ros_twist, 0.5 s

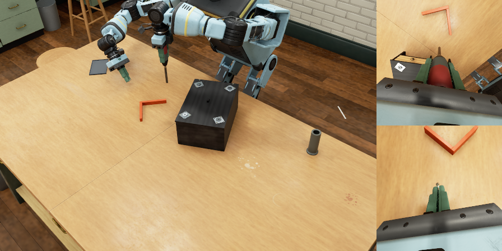R 547 -247 68, 0 62 -79, 96 22 17, 2. L 523 40 302, 0 1 -100, -90 -43 0, 36. Base. Camera 1449 1183 1210, -50 -55 -67, -70 71 -6

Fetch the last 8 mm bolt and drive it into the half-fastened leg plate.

right_twist: {linear: {x: -0.019, y: 0.227, z: 0.009}, angular: {x: 0.53, y: 0.16, z: -0.15}}
right_gripper: {position: 0.000}
left_twist: {linear: {x: 0.000, y: 0.000, z: 0.000}, angular: {x: 0.00, y: 0.00, z: 0.00}}
left_gripper: {position: 0.001}
cmd_vel: {linear: {x: 0.000, y: 0.000}, angular: {z: 0.000}}
